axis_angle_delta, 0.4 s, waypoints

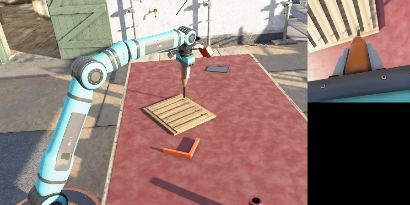R 728 558 183, -4 9 -100, -48 87 10, 34. Base. Camera 607 -869 832, -4 87 -49, 100 0 -8

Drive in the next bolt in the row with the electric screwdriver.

position: 0.1 0.5 -0.1; rotation: -0.87 -0.49 0.00 6.3; gripper: 2.5
